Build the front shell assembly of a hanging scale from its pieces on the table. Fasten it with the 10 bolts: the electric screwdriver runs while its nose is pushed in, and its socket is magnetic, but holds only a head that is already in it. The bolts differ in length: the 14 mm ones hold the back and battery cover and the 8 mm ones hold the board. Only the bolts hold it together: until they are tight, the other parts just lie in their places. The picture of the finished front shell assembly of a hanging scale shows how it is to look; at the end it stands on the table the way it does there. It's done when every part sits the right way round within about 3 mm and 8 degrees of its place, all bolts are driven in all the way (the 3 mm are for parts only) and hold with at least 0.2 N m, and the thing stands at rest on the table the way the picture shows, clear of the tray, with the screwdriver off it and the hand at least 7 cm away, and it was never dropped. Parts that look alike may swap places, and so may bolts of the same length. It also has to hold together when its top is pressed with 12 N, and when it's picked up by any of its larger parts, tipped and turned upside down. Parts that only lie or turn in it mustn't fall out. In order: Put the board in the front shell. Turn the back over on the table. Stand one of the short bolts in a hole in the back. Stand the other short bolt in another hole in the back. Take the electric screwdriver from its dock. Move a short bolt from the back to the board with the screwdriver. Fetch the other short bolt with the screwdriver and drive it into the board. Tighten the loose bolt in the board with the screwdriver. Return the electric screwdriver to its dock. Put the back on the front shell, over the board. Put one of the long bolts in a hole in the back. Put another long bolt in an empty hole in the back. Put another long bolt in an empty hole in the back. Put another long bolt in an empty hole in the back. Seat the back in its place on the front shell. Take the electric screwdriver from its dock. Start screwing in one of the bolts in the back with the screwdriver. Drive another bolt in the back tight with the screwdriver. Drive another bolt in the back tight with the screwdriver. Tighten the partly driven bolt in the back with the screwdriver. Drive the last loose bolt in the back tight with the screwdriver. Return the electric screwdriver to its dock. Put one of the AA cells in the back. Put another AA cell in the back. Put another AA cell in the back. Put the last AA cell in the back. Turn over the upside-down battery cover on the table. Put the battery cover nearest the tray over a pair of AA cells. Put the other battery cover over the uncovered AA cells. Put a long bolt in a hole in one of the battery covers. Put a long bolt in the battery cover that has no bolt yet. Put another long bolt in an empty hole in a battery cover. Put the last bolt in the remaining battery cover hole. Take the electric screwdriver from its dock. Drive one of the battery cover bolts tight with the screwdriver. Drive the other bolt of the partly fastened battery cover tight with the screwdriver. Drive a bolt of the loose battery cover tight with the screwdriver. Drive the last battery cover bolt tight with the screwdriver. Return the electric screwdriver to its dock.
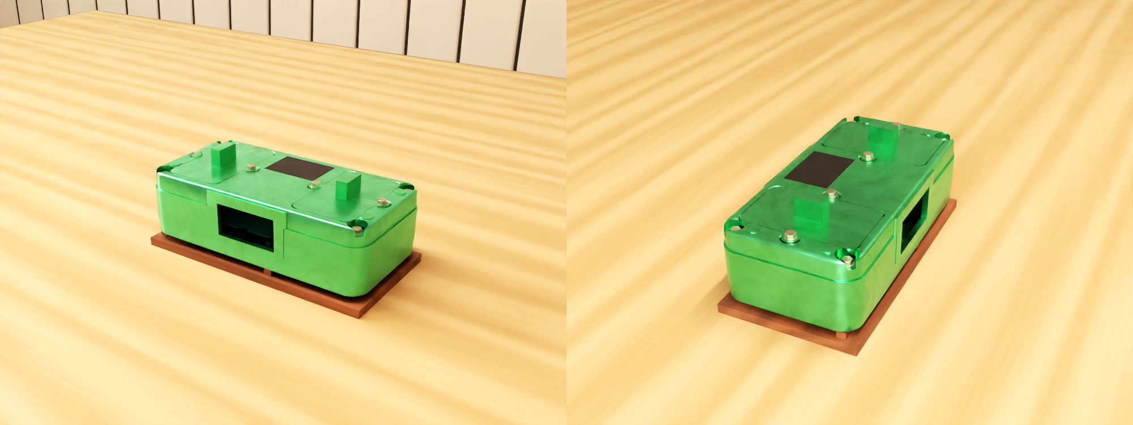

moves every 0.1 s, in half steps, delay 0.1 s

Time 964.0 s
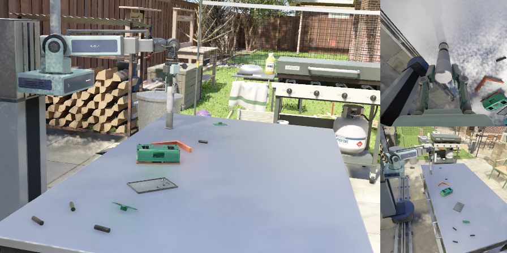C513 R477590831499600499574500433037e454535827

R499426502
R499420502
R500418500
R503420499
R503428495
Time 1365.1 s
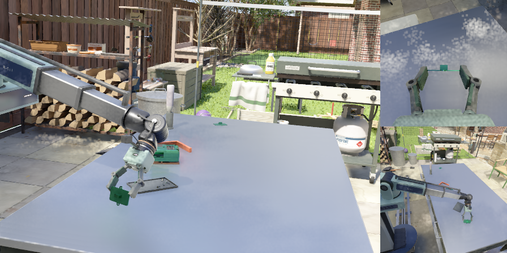C513 R458625561462566435414501551071e457580606

R500522500487500508500
R500528500492500504500
R500530500
R500528500501500498500
R500520500508500496500
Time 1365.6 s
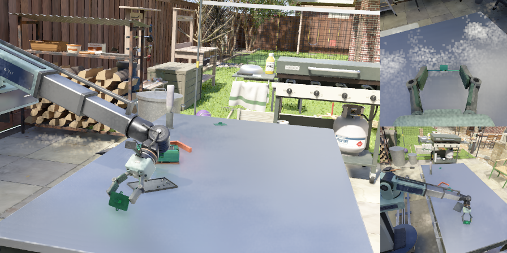C513 R458630561459559430414501551071e460589609

R499512502516500491500
R501508503523500487500
R503510507528500483500
R506510509533500479500
R506512509537500477500
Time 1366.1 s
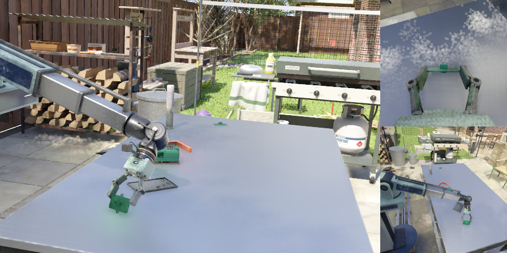C513 R458632562464570438414501551071e458586607

R504512508540500476500
R504512508540500476500
R506514506538500475500
R506514506537500477500
R504514505537500477500
